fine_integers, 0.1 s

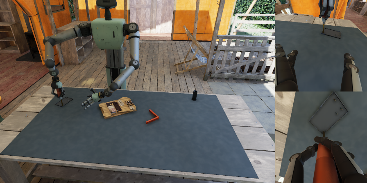R 510 -411 125, 5 -3 -100, -50 87 -5, 24, tips 0 -14 143, 23 -8 143, 0 28 148, -23 -1 145. L 516 -157 88, 0 -91 -42, -100 0 0, 126, tips 0 76 145, 23 -102 130, 0 -74 147, -23 -102 129. Base. Camera 1806 426 987, -85 -7 -52, -8 100 0
50990,-41069,12451,-8026,29994,-659,2446,0,-1402,14278,2303,-841,14295,0,2814,14786,-2303,-104,14548,51558,-15730,8848,15144,-15198,9711,12610,0,7612,14537,2303,-10190,12986,0,-7382,14679,-2303,-10248,12903,0,0,0

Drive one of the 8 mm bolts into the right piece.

51154,-40550,12326,-7192,30033,-565,964,0,1339,12530,2303,-1090,14226,0,-102,13720,-2303,-207,14541,51588,-15720,8840,15141,-15197,9710,12610,0,7606,14541,2303,-10332,12827,0,-7381,14681,-2303,-10250,12900,5,-5,4
